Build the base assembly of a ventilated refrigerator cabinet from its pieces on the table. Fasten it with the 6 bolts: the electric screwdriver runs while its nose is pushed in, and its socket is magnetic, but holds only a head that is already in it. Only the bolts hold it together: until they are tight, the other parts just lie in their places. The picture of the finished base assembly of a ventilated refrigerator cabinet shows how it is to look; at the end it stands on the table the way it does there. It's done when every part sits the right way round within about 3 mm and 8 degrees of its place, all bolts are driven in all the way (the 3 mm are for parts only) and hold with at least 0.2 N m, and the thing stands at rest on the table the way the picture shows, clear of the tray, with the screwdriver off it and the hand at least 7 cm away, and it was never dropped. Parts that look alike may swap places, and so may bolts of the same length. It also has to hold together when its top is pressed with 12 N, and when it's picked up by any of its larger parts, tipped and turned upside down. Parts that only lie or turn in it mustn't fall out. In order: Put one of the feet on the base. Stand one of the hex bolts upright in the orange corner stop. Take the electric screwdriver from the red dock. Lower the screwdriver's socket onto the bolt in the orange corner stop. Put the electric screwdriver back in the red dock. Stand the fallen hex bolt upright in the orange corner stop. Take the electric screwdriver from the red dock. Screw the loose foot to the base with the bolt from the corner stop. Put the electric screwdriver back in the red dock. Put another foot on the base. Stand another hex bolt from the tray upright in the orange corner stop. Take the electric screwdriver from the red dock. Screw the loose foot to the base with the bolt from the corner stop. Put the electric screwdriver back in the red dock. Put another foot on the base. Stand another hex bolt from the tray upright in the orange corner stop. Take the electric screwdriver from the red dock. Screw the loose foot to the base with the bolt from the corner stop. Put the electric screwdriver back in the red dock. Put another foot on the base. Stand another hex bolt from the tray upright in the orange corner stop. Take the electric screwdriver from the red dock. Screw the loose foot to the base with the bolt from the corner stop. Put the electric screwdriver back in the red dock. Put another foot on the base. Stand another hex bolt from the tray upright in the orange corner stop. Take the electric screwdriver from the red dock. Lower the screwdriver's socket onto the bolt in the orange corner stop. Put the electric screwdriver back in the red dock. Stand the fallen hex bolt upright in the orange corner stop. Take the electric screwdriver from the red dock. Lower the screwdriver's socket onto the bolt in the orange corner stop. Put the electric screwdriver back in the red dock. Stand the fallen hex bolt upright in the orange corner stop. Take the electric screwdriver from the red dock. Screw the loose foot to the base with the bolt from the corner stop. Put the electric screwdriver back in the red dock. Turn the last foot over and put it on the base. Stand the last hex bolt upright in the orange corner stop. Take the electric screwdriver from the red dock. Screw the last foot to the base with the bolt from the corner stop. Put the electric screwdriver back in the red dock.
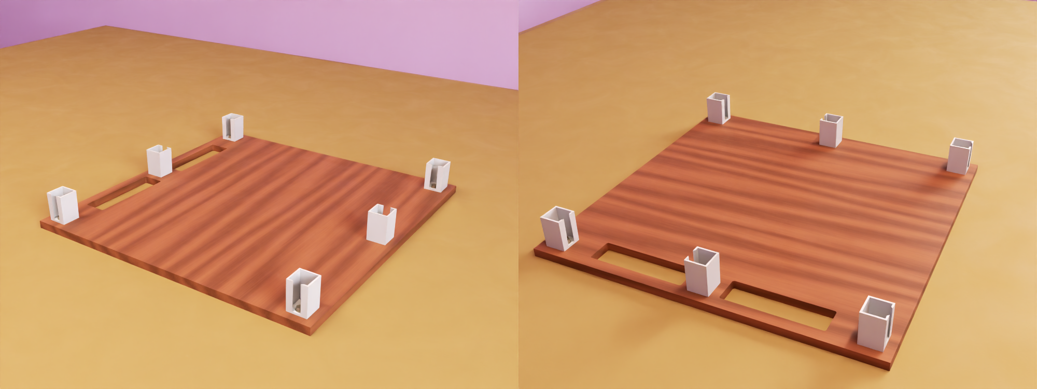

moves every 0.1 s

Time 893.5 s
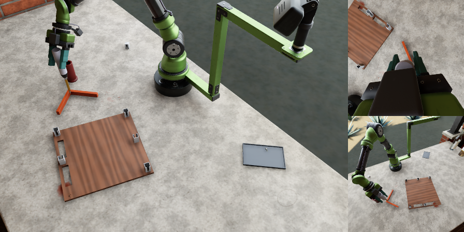C547 R384699499478582447408500538039e466617522

R500501500
hold
hold
R500499500
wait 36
R500500500
hold
R500501500
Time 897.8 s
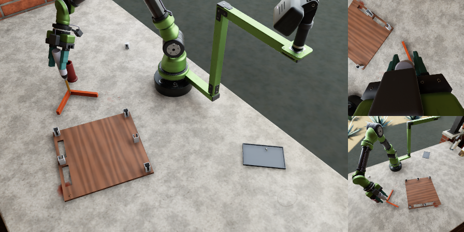C547 R384700498478582447408500538039e465617522

R500501501
hold
hold
R501500500
hold
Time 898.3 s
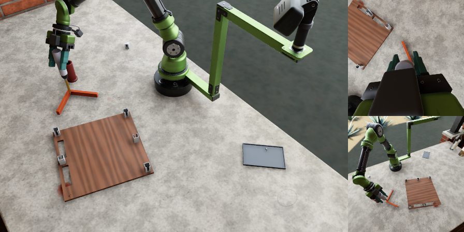C547 R384700499478582447408500538039e465617522

R500500500
hold
hold
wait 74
R500500501
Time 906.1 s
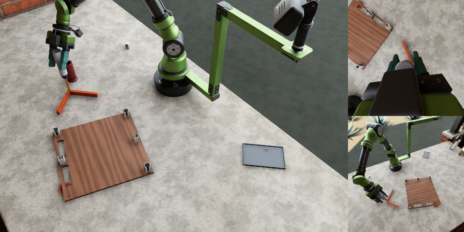C547 R384700499478582447408500538039e465617522

hold
hold
hold
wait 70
R499500500
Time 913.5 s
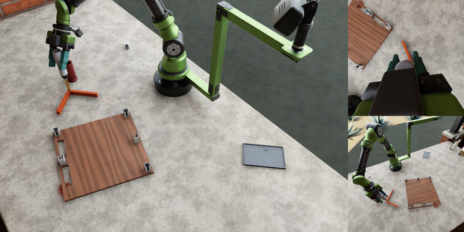C547 R384700499478582447408500538039e465617522

R499501500
R500502500
R500504501
hold
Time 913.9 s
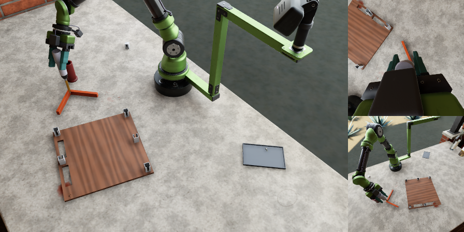C547 R384701499478582447408500538039e465617522

R500504500
R500503500
hold
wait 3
R501501500500498500500
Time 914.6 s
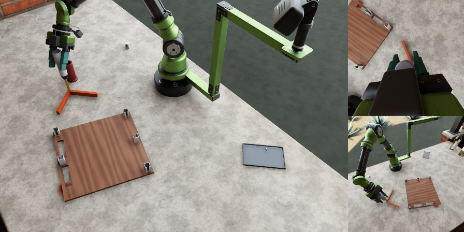C547 R384701499478582447408500538039e464617522

R501500500500496500500
R502500500500493500500
R502500499500490500500
R502500499500488500500
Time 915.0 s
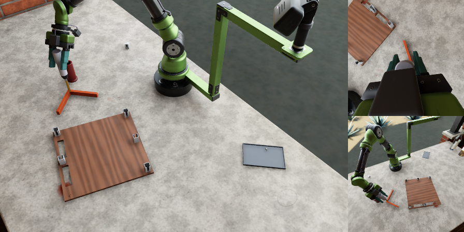C547 R384701499484582445404500529039e462618523

R502500499500488500500
R502500500500489501500
R503500500500489500500
R502500500500493500500
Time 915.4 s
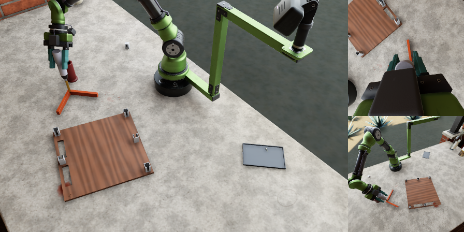C547 R386701498494582443401500512039e459620524

hold
hold
hold
hold
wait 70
